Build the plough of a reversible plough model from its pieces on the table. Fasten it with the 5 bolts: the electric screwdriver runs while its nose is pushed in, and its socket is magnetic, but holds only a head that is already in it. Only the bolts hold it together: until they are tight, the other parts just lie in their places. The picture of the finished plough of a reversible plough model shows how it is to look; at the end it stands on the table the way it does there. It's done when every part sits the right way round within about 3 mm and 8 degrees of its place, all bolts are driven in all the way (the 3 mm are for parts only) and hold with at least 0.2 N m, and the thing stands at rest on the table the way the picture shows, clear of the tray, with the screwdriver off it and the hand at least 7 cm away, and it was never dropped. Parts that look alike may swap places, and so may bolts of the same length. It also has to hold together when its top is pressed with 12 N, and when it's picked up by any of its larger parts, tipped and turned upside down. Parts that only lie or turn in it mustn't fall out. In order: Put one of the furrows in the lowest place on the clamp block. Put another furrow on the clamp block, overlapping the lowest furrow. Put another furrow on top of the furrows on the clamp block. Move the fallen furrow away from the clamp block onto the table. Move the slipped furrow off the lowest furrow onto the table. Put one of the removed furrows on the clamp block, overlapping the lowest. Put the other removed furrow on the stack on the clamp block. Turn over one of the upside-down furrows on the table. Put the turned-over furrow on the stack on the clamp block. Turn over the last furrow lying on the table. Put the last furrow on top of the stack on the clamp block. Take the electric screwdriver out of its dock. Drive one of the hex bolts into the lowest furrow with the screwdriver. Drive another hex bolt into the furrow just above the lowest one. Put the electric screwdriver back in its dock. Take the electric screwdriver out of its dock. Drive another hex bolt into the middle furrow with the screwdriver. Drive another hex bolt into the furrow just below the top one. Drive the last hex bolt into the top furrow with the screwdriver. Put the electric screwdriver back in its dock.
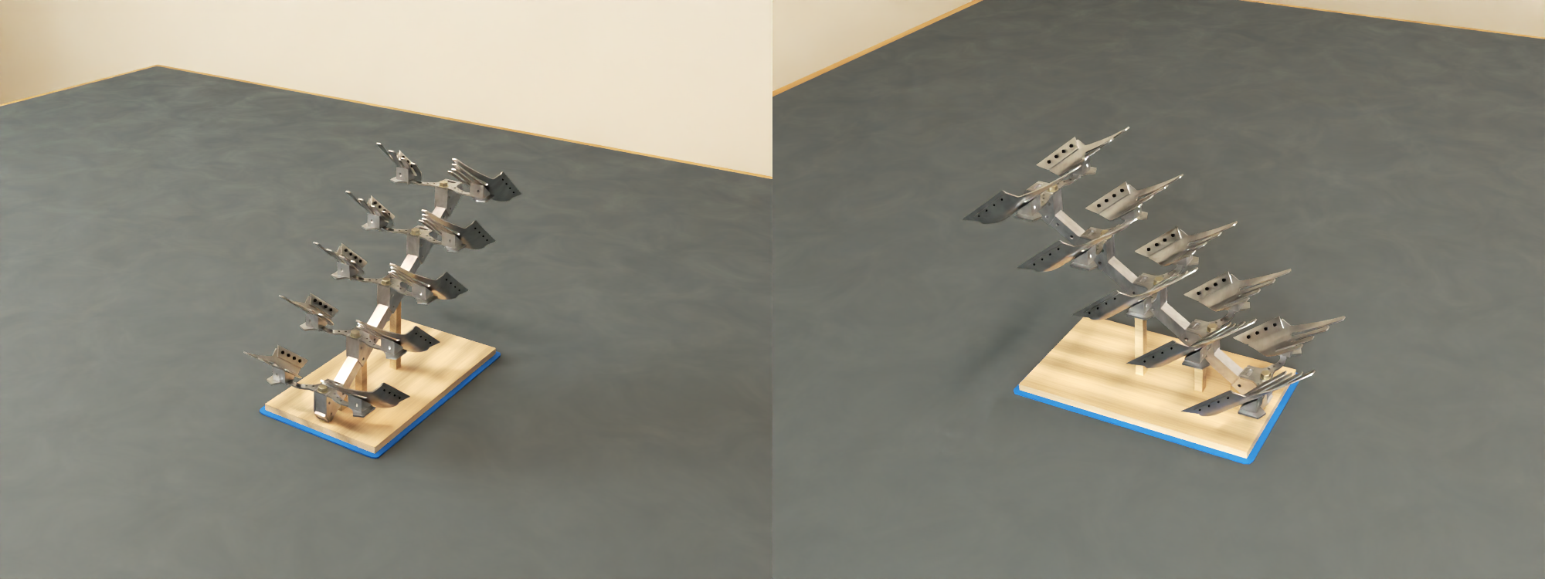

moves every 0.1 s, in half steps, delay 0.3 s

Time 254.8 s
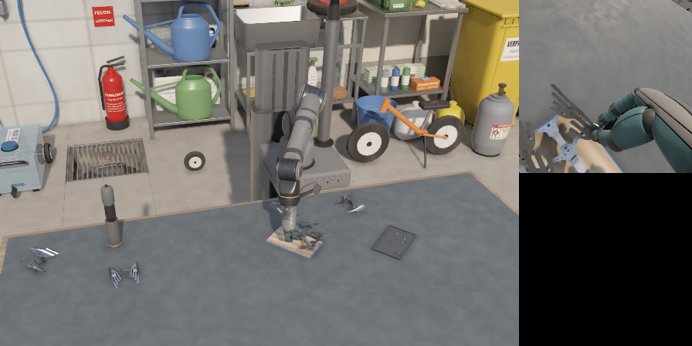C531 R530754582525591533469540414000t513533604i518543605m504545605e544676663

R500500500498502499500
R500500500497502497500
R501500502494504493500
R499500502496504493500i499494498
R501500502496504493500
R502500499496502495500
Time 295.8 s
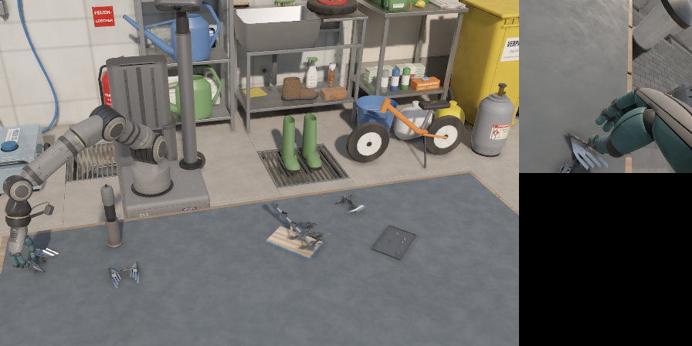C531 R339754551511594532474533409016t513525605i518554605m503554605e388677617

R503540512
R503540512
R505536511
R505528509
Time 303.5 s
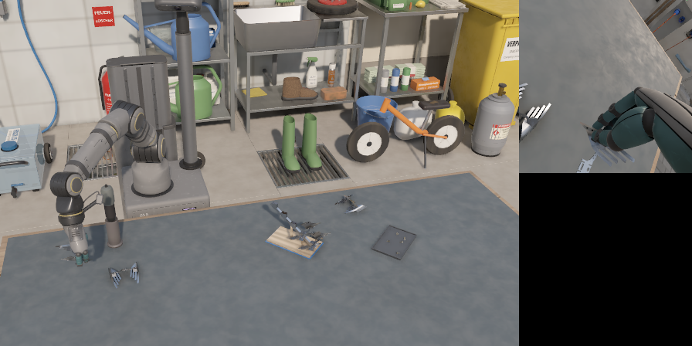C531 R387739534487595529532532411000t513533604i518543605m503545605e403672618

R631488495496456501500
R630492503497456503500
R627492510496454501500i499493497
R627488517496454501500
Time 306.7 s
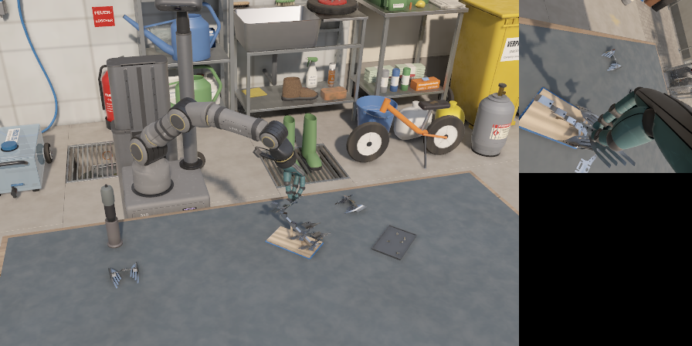C531 R529725595493593464575529559000t514533604i518544606m504544604e445677632

R505574509
R499566504t501510497
R498550501
R498532501
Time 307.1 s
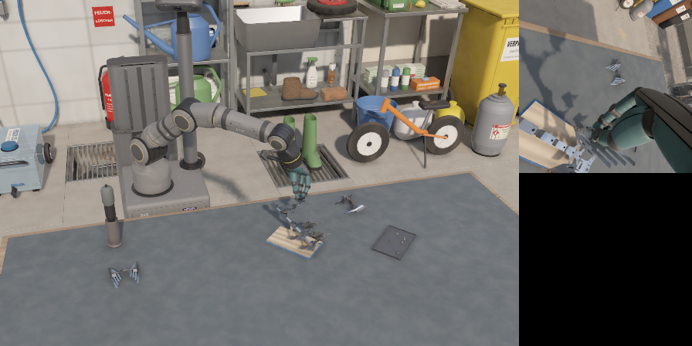C531 R534732603498593463568528567000t514533604i518544606m504544604e447677634

R498516499
hold
hold
hold
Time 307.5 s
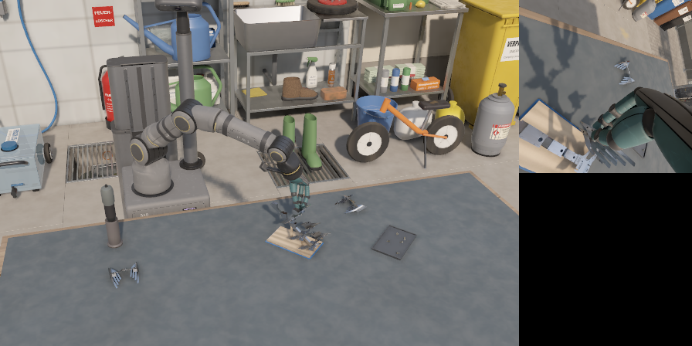C531 R534741603499593462568528568000t514533605i518544606m504544604e447678633

Rt500510496
hold
hold
hold
hold
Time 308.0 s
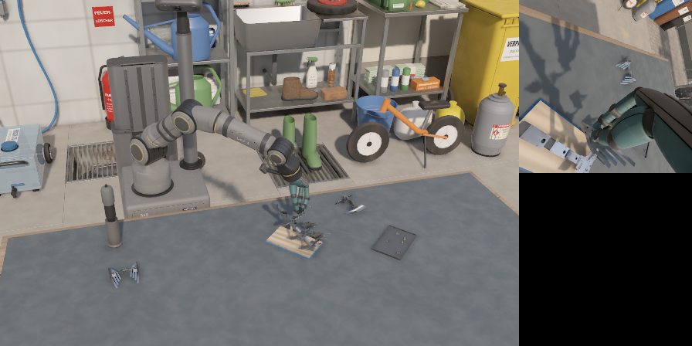C531 R534742603499593462568528568000t513533605i518544606m504544604e447678633

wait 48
Rm500497498
hold
hold
hold
R500502500504500505500
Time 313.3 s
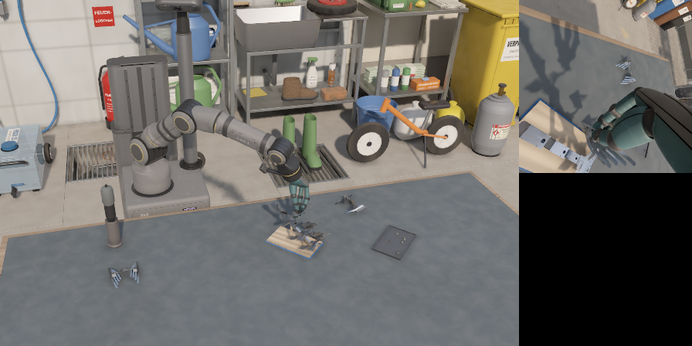C531 R534742603499593462568528568000t513533604i518544606m504544604e447678633

R502506501509500516500
R505512503516500527500
R507514502520500534500
R507514502520502534500
R503512503514502527500
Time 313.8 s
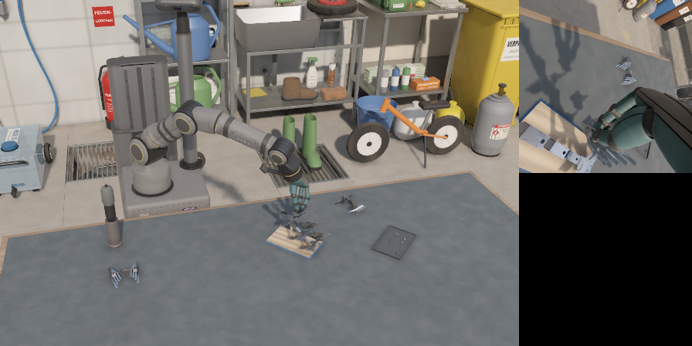C531 R534743604496593464567529568000t513533604i518544606m504544604e449680632

R497510503509502518500m500497499e549614503
R493506504
R494504502e513538503
R496502501501500502500t501509497
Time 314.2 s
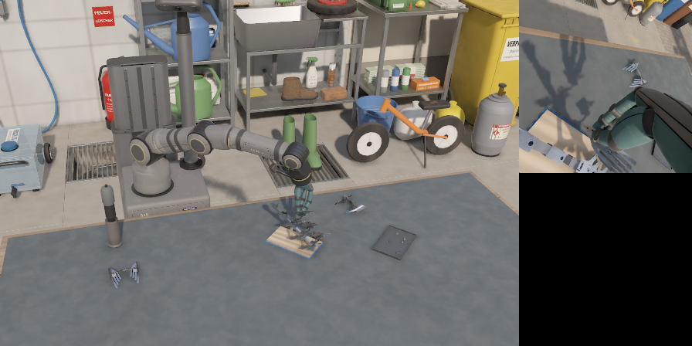C531 R535745604480594474562533571000t513533604i518544606m504544604e460698631

hold
hold
hold
hold
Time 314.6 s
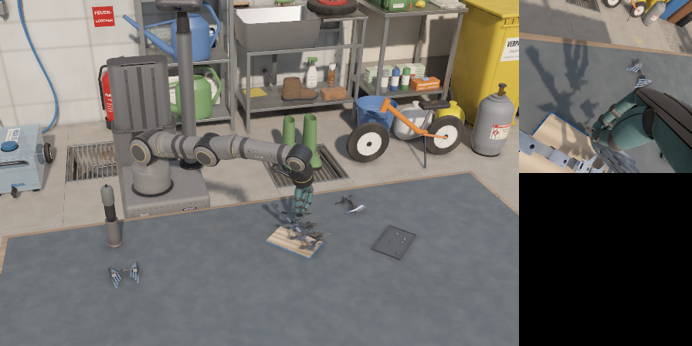C531 R534746605476594476561534572000t513533604i518544606m503544604e463707631

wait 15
Rt500509497
hold
hold
hold
hold
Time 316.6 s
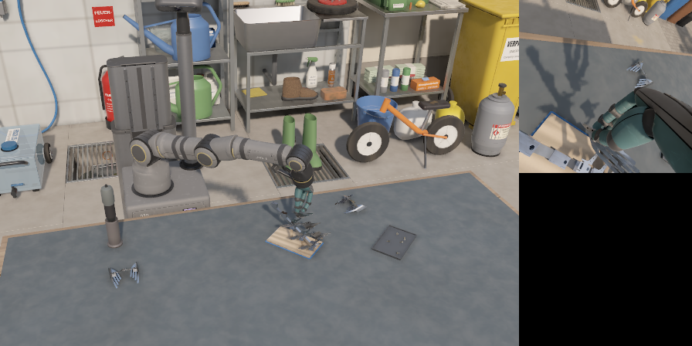C531 R534746605476594475561535572000t513533604i518543606m503544604e463707631

hold
hold
hold
hold
hold
hold
hold
Rt501509497
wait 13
R498496501
R497494503499502502500e501490502
R497492503495504505500
R497496503
R499500502497504503500e501494504
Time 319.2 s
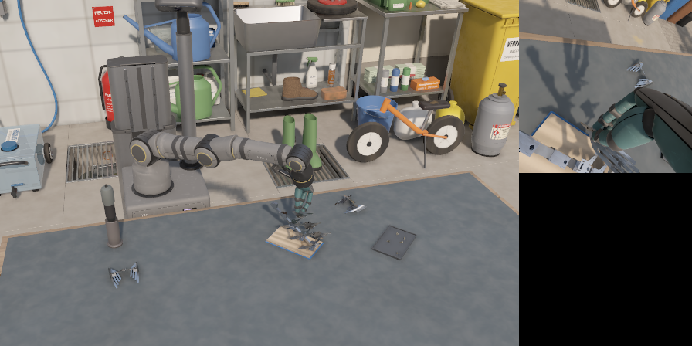C531 R534746605476594475561535572000t513533604i518543606m503544604e463707631

R500502500
R499502498
Re498492499
R497500497e493482498
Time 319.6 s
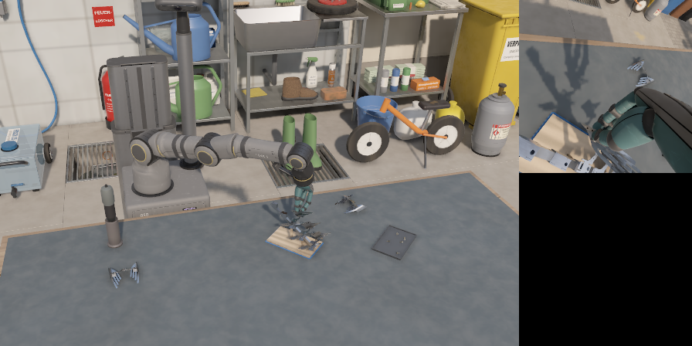C531 R534746606473593474561537570000t513533604i518543606m503544604e463706632

R495498497499500498500e491474498
R495500497e489474499
hold
R498500499499500498500
